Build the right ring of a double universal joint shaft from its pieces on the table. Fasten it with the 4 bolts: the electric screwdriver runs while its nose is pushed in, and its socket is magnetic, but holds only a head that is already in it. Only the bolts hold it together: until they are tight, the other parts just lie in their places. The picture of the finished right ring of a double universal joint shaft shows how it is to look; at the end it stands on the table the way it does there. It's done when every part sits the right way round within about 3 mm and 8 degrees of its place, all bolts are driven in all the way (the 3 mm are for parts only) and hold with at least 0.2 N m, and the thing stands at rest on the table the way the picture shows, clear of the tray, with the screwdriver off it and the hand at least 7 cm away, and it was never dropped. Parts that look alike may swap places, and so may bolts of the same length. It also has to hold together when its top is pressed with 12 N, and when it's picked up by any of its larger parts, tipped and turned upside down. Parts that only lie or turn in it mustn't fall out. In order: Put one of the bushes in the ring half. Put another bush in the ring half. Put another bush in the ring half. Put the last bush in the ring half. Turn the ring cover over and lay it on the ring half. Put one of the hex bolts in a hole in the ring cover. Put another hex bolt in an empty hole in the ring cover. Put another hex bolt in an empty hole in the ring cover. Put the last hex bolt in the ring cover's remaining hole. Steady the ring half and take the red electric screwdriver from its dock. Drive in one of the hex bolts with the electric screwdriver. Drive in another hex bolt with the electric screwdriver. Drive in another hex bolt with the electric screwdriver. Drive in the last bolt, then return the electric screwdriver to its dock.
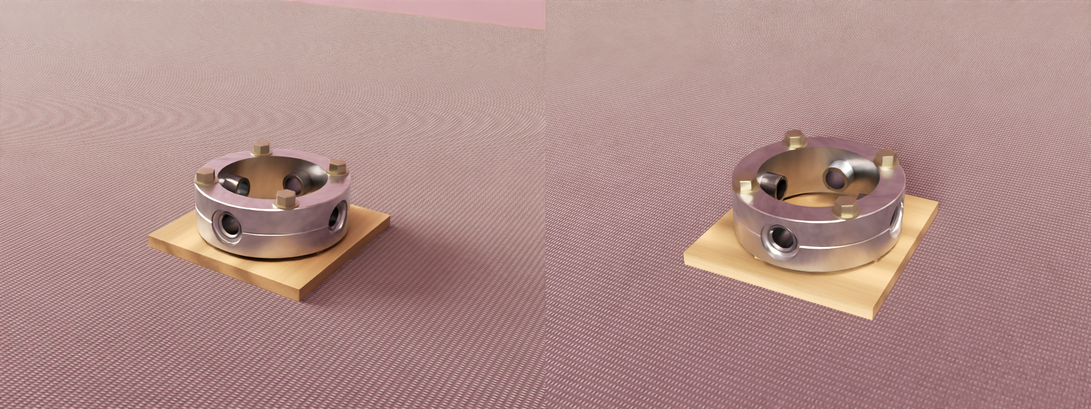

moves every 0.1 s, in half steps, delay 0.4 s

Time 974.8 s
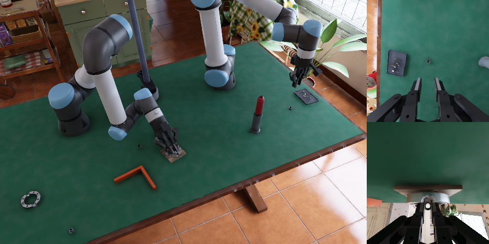C545 R479755468547561437580500560012 L627720538501600500418501442026

hold
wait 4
R500502500500500500514
R500502500500500500504
R500500500
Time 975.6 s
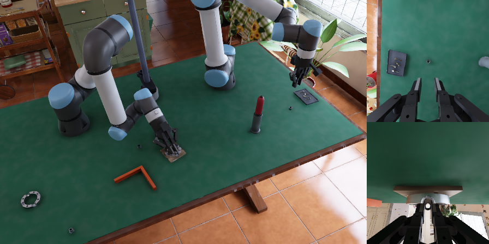C545 R479755468547561437580500560012 L627720538501600500418501442026

R497492503500500500497
R491480511
R486468523
R482464529
R484470522
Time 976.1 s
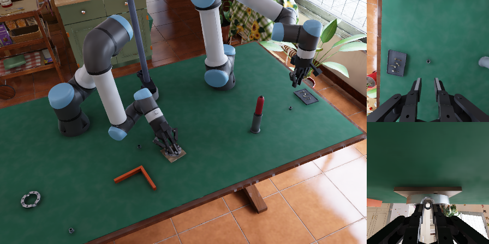C545 R479755468547561437580500560016 L627720538501600500418501442026

R489480512
R495490506
hold
hold
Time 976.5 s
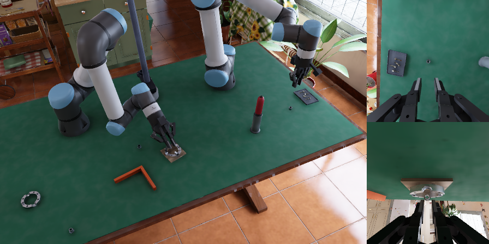C545 R476749472548561437580500560015 L627720538501600500418501442026

hold
hold
hold
hold
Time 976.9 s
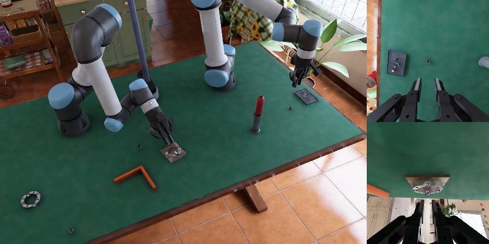C545 R475746474547561437580500560015 L627720538501600500418501442026

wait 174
R500490500 L500508500
R502480499 L502516499500498500500
R519470507505500496500 L503532501
R543464516510500491500 L503548501500498500500
R564458524514500485500 L502566499500496500500
R580454529519500481500 L499578498500496500500
R586456534521498479500 L497574499
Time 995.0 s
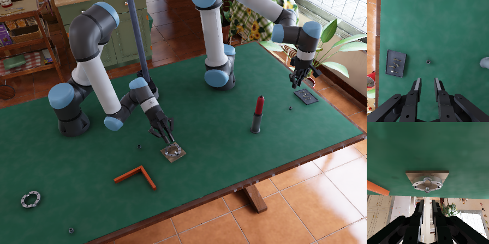C545 R475744474548562437580499560015 L628722538501600500419501441026

R590460535518498476500 L499562498499498498500
R593468536517498474500 L499544498
R590476533517498474500 L500526500
R583482531516498476500 L500514500
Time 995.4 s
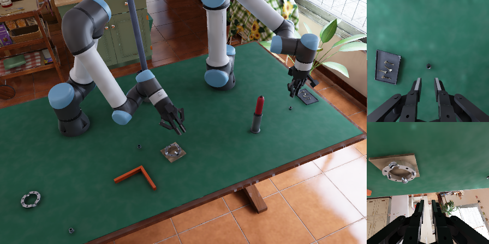C545 R491734479555562444579483558015 L628737538500600501420500440026

R576486529514498477507
R557490522509498482500
R535494512505498488500
R516496505
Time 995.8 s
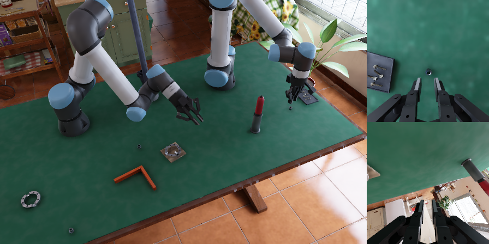C545 R510728487566558452574461555015 L628746537500600500421501439026

R505500503
hold
hold
hold
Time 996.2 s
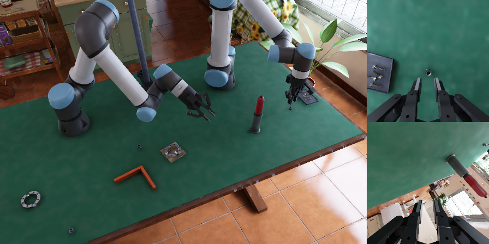C545 R521725491572554456569450553022 L628746537501600500421501439026

R500500500502500499500
hold
hold
hold
hold
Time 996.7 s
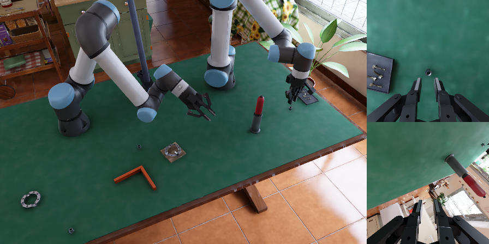C545 R521725491573553456568450553022 L628746537501600500421501439026

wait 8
L500502500
L500510500
L501522497
L501534496
L501536496
L499528498
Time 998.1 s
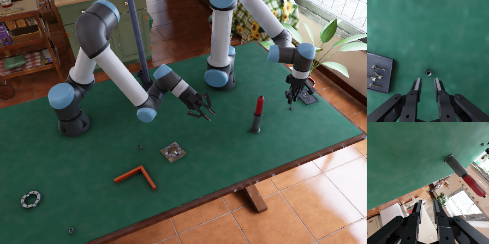C545 R521725491573553457568450553022 L628747537501600500421501439026

L500516500
L500510500
hold
L500504500
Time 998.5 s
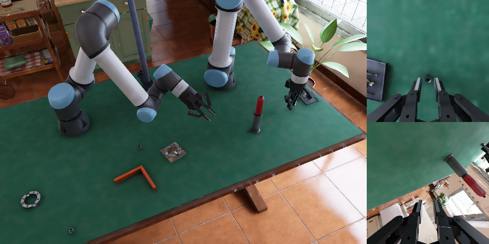C545 R521725491573553457568450553022 L628754536500600501421501439026

L500502500
hold
hold
hold
